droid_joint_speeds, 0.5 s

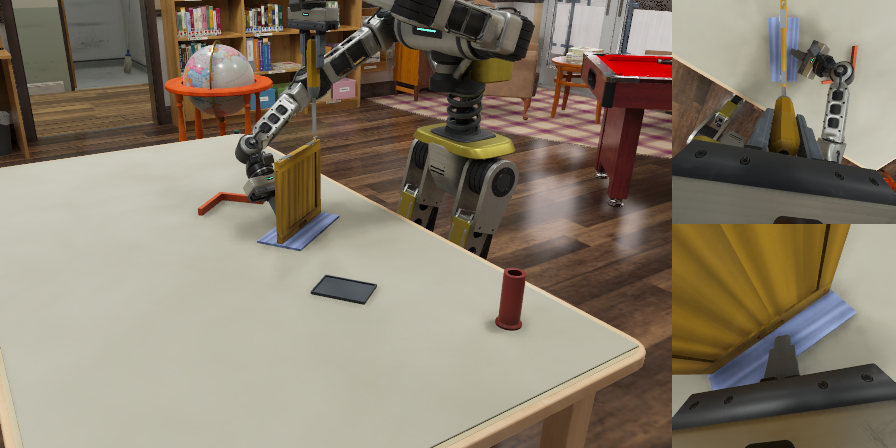R joints 58 9 -84 33 -57 62 -100, 515 -8 21, -13 70 -70, 98 19 0, 0. L joints 106 7 -82 80 105 -102 99, 421 -28 394, -1 0 -100, 38 -92 0, 30. Torso joints 460. Base. Camera 1139 1286 613, -47 -79 -39, -86 51 0

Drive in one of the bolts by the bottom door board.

[0.00, 0.00, 0.00, 0.00, 0.00, 0.00, 0.00, 1.00, -0.02, 0.01, 0.00, 0.02, -0.01, 0.01, 0.01, 0.99, 0.000, 0.000, 0.000, 0.000]
